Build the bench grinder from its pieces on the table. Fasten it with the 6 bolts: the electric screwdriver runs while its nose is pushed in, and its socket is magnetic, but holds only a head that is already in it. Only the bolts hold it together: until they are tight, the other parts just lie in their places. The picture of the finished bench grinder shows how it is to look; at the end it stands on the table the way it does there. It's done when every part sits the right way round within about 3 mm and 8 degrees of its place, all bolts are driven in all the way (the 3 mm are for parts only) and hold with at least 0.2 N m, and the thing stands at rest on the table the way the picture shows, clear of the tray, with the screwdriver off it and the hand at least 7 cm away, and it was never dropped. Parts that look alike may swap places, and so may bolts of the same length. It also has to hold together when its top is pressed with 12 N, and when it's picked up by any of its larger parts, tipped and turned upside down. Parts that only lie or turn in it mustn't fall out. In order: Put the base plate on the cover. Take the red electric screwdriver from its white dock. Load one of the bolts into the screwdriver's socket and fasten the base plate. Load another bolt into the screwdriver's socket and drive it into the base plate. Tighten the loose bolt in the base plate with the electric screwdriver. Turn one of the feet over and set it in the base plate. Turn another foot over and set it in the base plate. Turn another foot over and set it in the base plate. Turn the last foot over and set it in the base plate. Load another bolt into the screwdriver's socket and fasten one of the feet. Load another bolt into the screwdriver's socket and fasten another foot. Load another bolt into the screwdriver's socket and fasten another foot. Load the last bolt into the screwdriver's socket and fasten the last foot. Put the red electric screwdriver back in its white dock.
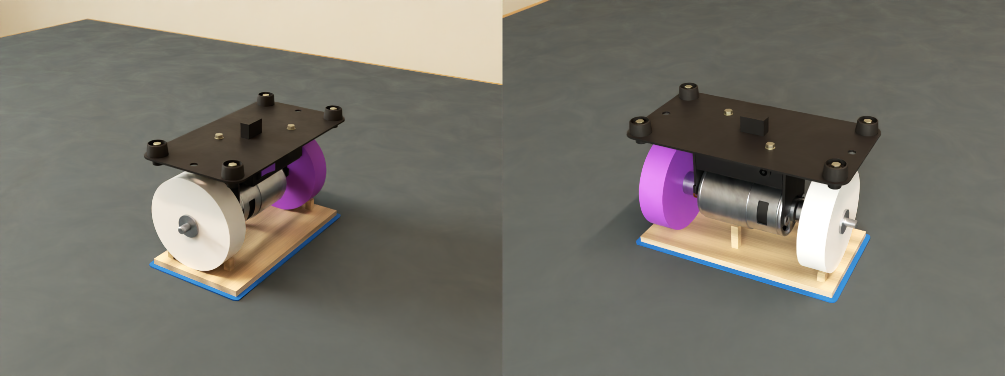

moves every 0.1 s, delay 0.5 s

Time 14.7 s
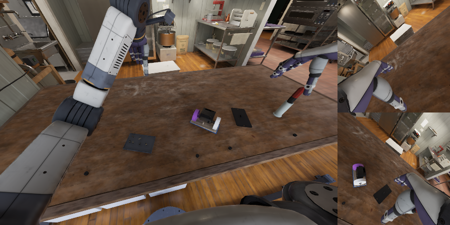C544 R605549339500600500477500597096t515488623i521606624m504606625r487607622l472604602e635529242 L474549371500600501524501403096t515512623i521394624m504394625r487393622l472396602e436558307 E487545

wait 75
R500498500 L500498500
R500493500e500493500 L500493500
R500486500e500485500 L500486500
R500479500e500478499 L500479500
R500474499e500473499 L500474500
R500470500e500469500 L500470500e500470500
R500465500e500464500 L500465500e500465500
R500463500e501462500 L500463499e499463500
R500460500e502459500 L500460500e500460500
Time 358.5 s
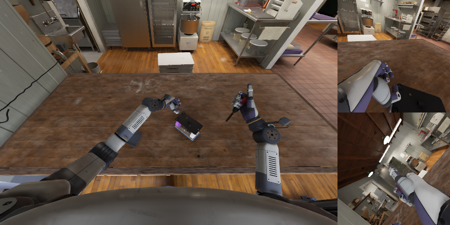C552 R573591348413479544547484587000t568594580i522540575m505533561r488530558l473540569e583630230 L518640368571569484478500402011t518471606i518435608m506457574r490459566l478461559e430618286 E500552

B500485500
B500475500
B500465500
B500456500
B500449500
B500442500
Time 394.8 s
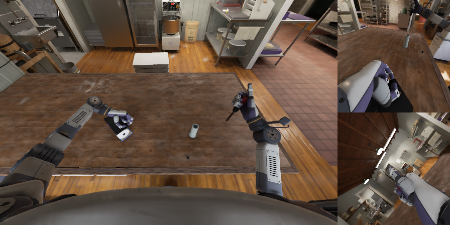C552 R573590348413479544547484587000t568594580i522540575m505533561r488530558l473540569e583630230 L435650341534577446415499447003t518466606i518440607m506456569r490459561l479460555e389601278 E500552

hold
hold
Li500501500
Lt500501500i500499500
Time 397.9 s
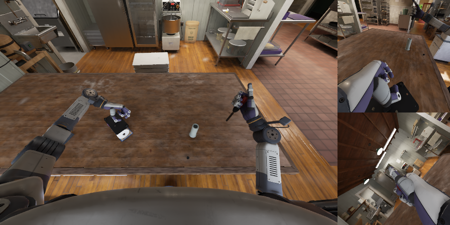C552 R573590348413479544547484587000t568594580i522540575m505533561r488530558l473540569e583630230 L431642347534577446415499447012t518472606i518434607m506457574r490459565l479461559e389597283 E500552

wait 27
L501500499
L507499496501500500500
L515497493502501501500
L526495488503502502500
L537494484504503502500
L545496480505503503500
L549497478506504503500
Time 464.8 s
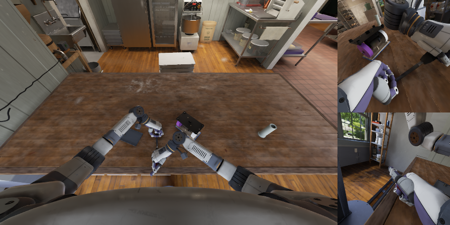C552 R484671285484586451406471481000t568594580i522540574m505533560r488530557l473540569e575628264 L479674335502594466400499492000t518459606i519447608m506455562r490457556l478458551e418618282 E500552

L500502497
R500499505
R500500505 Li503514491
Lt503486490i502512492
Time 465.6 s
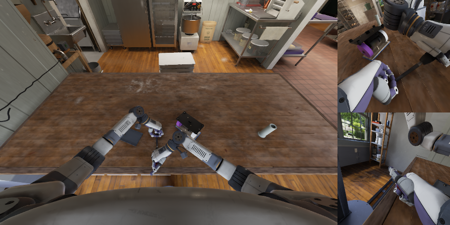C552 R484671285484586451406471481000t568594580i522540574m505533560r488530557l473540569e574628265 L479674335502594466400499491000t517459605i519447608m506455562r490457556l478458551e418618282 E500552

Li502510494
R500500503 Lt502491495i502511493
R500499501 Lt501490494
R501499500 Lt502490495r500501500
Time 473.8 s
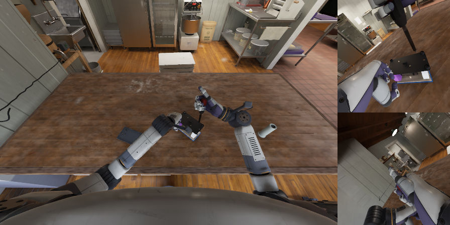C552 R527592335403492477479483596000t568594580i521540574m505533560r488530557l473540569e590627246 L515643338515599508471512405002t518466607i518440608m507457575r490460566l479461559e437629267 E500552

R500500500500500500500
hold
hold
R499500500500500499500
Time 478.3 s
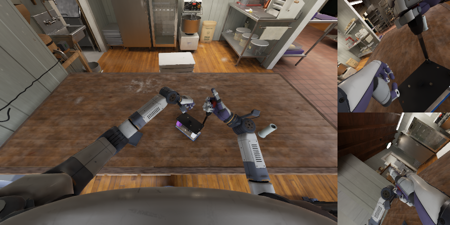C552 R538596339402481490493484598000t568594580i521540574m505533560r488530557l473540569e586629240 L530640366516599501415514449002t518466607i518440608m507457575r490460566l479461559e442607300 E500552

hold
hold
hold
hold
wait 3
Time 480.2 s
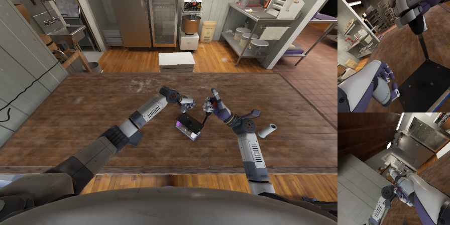C552 R538596339402481490493484598000t568594580i521540574m505533560r488530557l473540569e586629240 L530640366515599501415514449002t518466607i518440608m507457575r490460566l479461559e442607300 E500552

hold
hold
hold
hold
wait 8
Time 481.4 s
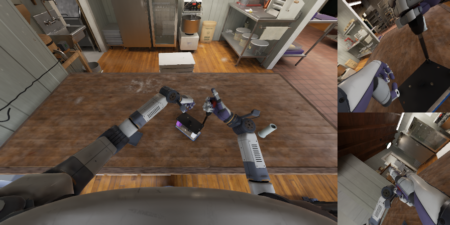C552 R538596339402481490493484598000t568594580i521540574m505533560r488530557l473540569e586629240 L530640366515599501415514449002t518466607i518440608m507457575r490460566l479461559e442607300 E500552

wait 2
R500500500
R500502500
R501503501
R501503501
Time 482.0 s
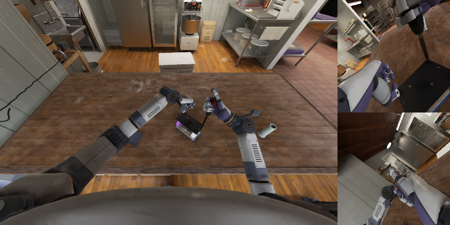C552 R538596339402481490493484598000t568594580i521540574m505533560r488530557l473540569e586629240 L530640366515599501415514449002t518466607i518440608m507457575r490460566l479461559e442607300 E500552

R501503501
R500503500
R500503500
R500502500
R500499500
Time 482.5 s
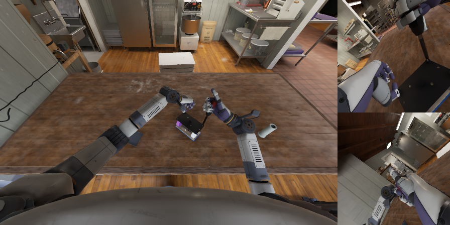C552 R538597339402481490493484598000t568594580i521540574m505533560r488530557l473540569e586629240 L530640366515599501415514449002t518466607i518440608m507457575r490460566l479461559e442607300 E500552

hold
hold
hold
hold
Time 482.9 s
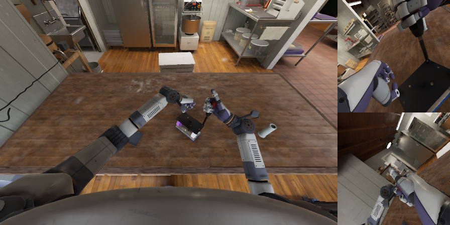C552 R538598339402481490493484598000t568594580i521540574m505533560r488530557l473540569e586630240 L530640366515599501415514449002t518466607i518440608m507457575r490460566l479461559e442607300 E500552

hold
hold
hold
hold
R500500499
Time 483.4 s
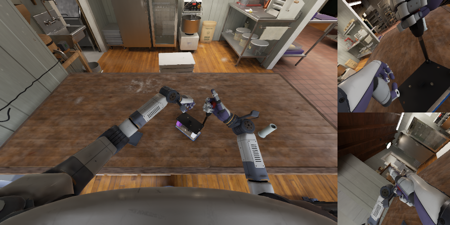C552 R538598339402481490493484598000t568594580i521540574m505533560r488530557l473540569e586630240 L530640366515599501415514449002t518466607i518440608m507457575r490460566l479461559e442607300 E500552

R500501499
hold
R499502500
hold
R499502500
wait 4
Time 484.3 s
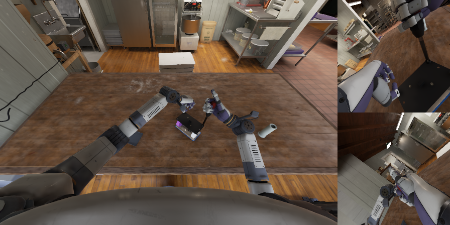C552 R538599339402481490493484598000t568594580i521540574m505533560r488530557l473540569e585630240 L530640366515599501415514449002t518466607i518440608m507457575r490460566l479461559e442607300 E500552

hold
hold
R500500499
R500501499
hold
R499501500
R499502500
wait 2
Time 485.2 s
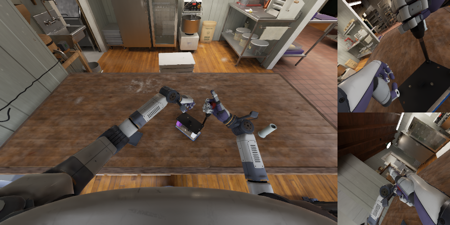C552 R538599339402481490493484598000t568594580i521540574m505533560r488530557l473540569e585630239 L530640366515599501415514449002t518466607i518440608m507457575r490460566l479461559e442607300 E500552

hold
hold
hold
Re488504501
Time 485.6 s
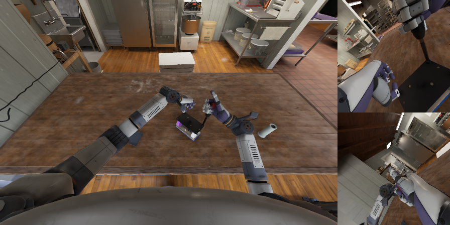C552 R538599339402481490493484598000t568594580i521540574m505533560r488530557l473540569e585630240 L530640366515599501415514449002t518466607i518440608m507457575r490460566l479461559e443607300 E500552

hold
hold
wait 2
R501501501
R501501502
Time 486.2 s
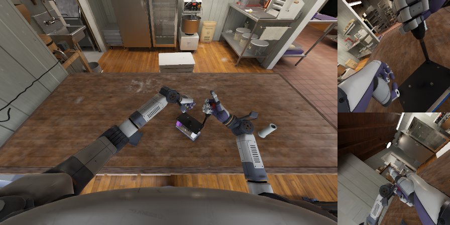C552 R538600339402481490493484598000t568594580i521540574m505533560r488530557l473540569e582631240 L530640366515599501415514449002t518466607i518440608m507457575r490460566l479461559e442607300 E500552

hold
hold
R500501502
hold
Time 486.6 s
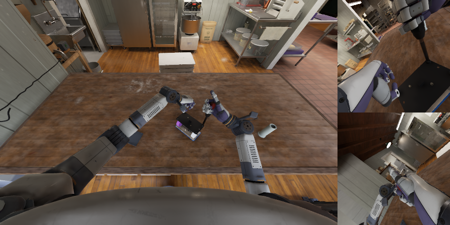C552 R538600339402481490493484598000t568594580i521540574m505533560r488530557l473540569e582631240 L530640366515599501415514449002t518466607i518440608m507457575r490460566l479461559e443607300 E500552

hold
hold
hold
hold
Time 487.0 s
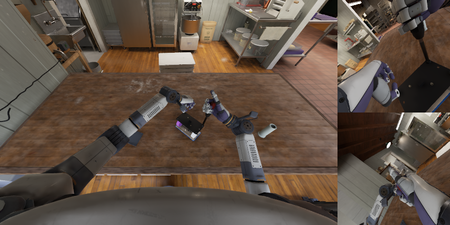C552 R538600339402481490493484598000t568594580i521540574m505533560r488530557l473540569e582631241 L530640366515599501415514449002t518466607i518440608m507457575r490460566l479461559e443607300 E500552

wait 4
Re492503501
hold
hold
R501501501
R502501500
hold
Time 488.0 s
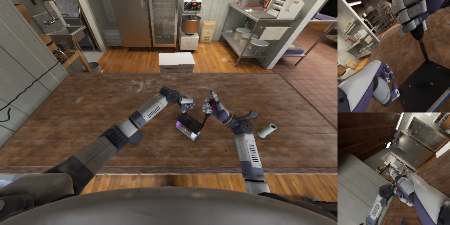C552 R538600340402481490493485599000t568594580i521540574m505533560r488530557l473540569e582631241 L530640366515599501415514449002t518466607i518440608m507457575r490460566l479461559e443607300 E500552

R501502499
R500503500
R500504500
R500505500
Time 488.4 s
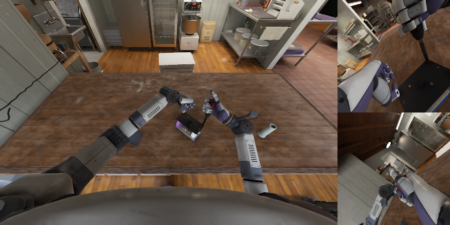C552 R538600340402482490493484599000t568594580i521540574m505533560r488530557l473540569e581631241 L530640366515599501415514449002t518466607i518440608m507457575r490460566l479461559e443607300 E500552

hold
hold
R501504501
hold
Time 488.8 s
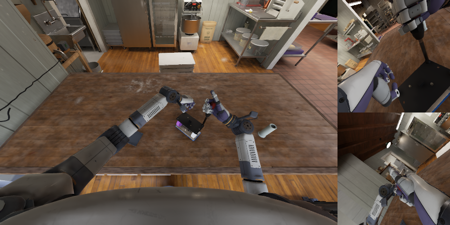C552 R538600339402481490493484598000t568594580i521540574m505533560r488530557l473540569e580631241 L530640366515599501415514449002t518466607i518440608m507457575r490460566l479461559e443607300 E500552

R501503501
hold
hold
hold
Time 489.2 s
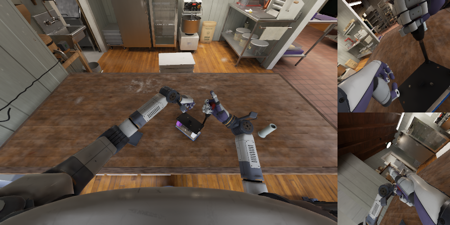C552 R538600339402482490493484598000t568594580i521540574m505533560r488530557l473540569e580631241 L530640366515599501415514449002t518466607i518440608m507457575r490460566l479461559e443607300 E500552

hold
hold
hold
hold
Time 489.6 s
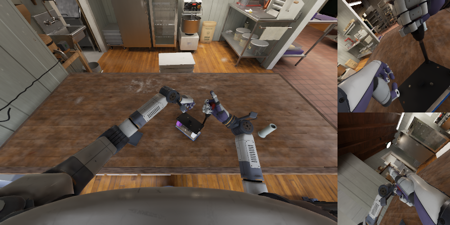C552 R538601339402482490492484598000t568594580i521540574m505533560r488530557l473540569e580631241 L530640366515599501415514449002t518466607i518440608m507457575r490460566l479461559e443607300 E500552

hold
hold
hold
hold
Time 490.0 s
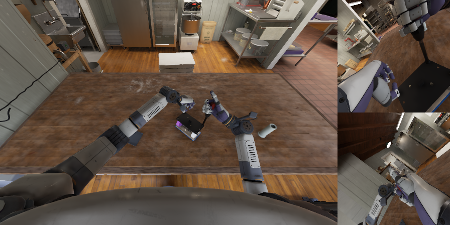C552 R538601339402482490492484598000t568594580i521540574m505533560r488530557l473540569e580631241 L530640366515599501415514449002t518466607i518440608m507457575r490460566l479461559e443607300 E500552

hold
R500503500
hold
R499503499
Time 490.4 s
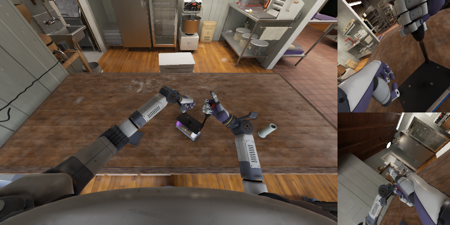C552 R538601339402482490492484598000t568594580i521540574m505533560r488530557l473540569e580631241 L530640366515599501415514449002t518466607i518440608m507457575r490460566l479461559e443607300 E500552

hold
R499503500
R500503500
R500504500
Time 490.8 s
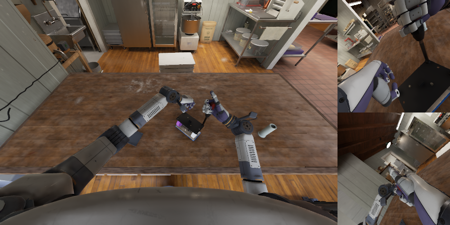C552 R538601339402482490493484598000t568594580i521540574m505533560r488530557l473540569e580631241 L530640366515599501415514449002t518466607i518440608m507457575r490460566l479461559e443607300 E500552

hold
hold
hold
hold
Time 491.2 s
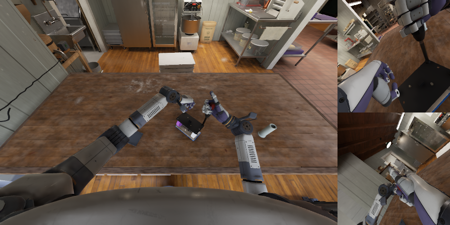C552 R538601339402482490492484598000t568594580i521540574m505533560r488530557l473540569e580631240 L530640366515599501415514449002t518466607i518440608m507457575r490460566l479461559e443607300 E500552

hold
R500504500
hold
hold
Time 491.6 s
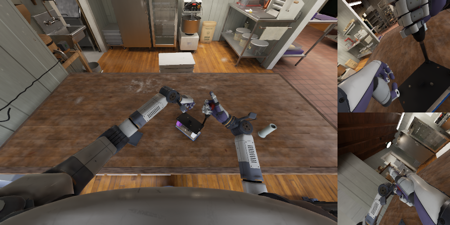C552 R538601339402482489492484598000t568594580i521540574m505533560r488530557l473540569e580631240 L530640366515599501415514449002t518466607i518440608m507457575r490460566l479461559e443607300 E500552

hold
hold
hold
hold
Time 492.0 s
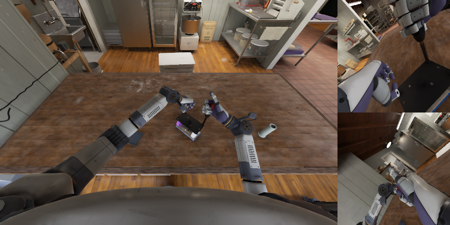C552 R538601339402482489492483598000t568594580i521540574m505533560r488530557l473540569e580631240 L530640366515599501415514449002t518466607i518440608m507457575r490460566l479461559e443607300 E500552

R501504501i500500497l500500498
Rr500501497
hold
hold
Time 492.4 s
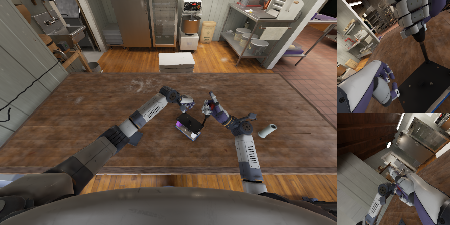C552 R538602339402482489492483598000t568594580i521540574m505533560r488530557l473540569e580631240 L530640366515599501415514449002t518466607i518440608m507457575r490460566l479461559e443607300 E500552

hold
hold
hold
hold
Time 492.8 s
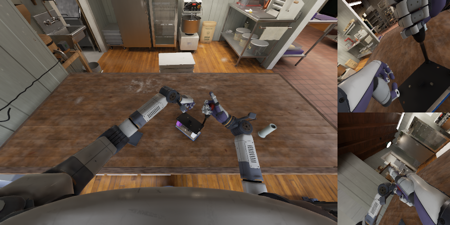C552 R538602339402482489492484598000t568594580i521540574m505533560r488530557l473540569e580632241 L530640366515599501415514449002t518466607i518440608m507457575r490460566l479461559e443607300 E500552

hold
hold
Re487503499
hold
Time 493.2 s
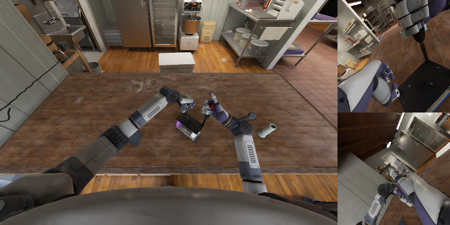C552 R538602339402482489492484598000t568594580i521540574m505533560r489530557l473540569e580631241 L530640366515599501415514449002t518466607i518440608m507457575r490460566l479461559e443607300 E500552

hold
hold
hold
hold
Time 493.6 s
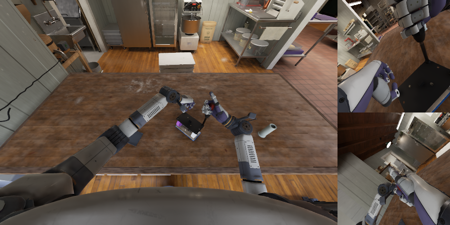C552 R538602339402482489492484598000t568594580i521540574m505533560r489530557l473540569e579632241 L530640366515599501415514449002t518466607i518440608m507457575r490460566l479461559e443607300 E500552

hold
hold
hold
hold
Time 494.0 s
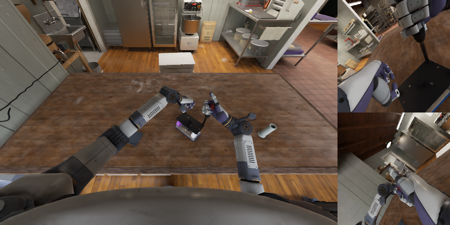C552 R538602339402483490493483598000t568594580i521540574m505533560r489530557l473540569e577632241 L530640366515599501415514449002t518466607i518440608m507457575r490460566l479461559e443607300 E500552

hold
hold
hold
hold
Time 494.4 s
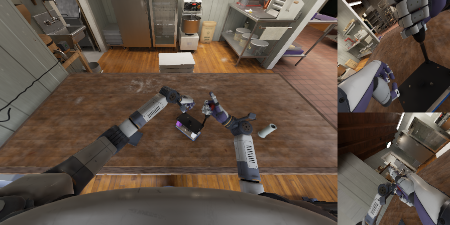C552 R538602339402482490492483598000t568594580i521540574m505533560r489530557l473540569e577632241 L530640366515599501415514449002t518466607i518440608m507457575r490460566l479461559e443607300 E500552

hold
hold
hold
hold
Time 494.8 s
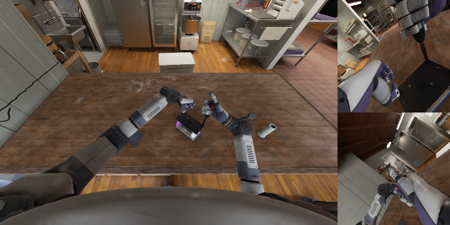C552 R538602339402482490492483598000t568594580i521540574m505533560r489530557l473540569e577632241 L530640366515599501415514449002t518466607i518440608m507457575r490460566l479461559e443607300 E500552

hold
hold
hold
hold
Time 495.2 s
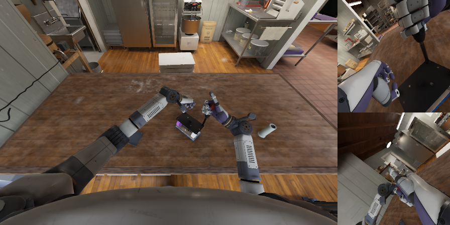C552 R538602339402482490492483598000t568594580i521540574m505533560r489530557l473540569e577632241 L530640366515599501415514449002t518466607i518440608m507457575r490460566l479461559e443607300 E500552

hold
hold
hold
hold
